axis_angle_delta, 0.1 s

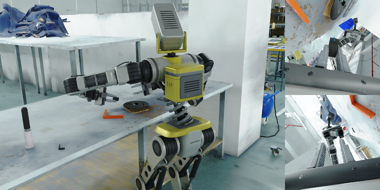R 465 -1 163, -1 100 -7, -38 -7 -92, 34. L 428 160 140, -1 -94 -35, 33 -34 88, 19. Base. Camera -1167 860 649, 84 -47 -27, -50 -87 -3

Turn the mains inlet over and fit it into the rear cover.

right position: 0.4 2.4 0.1; rotation: 0.45 0.89 -0.07 7.5
left position: 2.4 -3.5 1.5; rotation: -0.90 0.42 0.15 13.7; gripper: 0.0
base: 0.0 0.0 0.0
